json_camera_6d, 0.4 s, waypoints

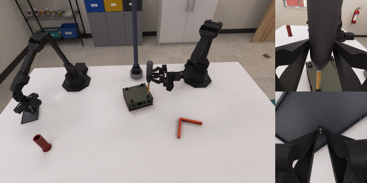R -670 133 1003, 2 71 71, 32 -68 66, 14. L 62 -89 867, -99 3 12, 6 -71 70, 35. Camera 810, -2 -70 -71
{"right": {"position": [-0.670, 0.133, 1.003], "rotation": [-0.948, -0.210, 0.240, 0.318, -0.677, 0.663], "gripper": 0.014}, "left": {"position": [0.062, -0.089, 0.867], "rotation": [-0.110, -0.700, -0.705, 0.064, -0.713, 0.698], "gripper": 0.035}}

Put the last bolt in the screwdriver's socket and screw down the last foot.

{"right": {"position": [-0.670, 0.133, 1.004], "rotation": [-0.946, -0.213, 0.245, 0.324, -0.679, 0.659], "gripper": 0.010}, "left": {"position": [0.062, -0.089, 0.867], "rotation": [-0.110, -0.700, -0.705, 0.064, -0.713, 0.698], "gripper": 0.025}}
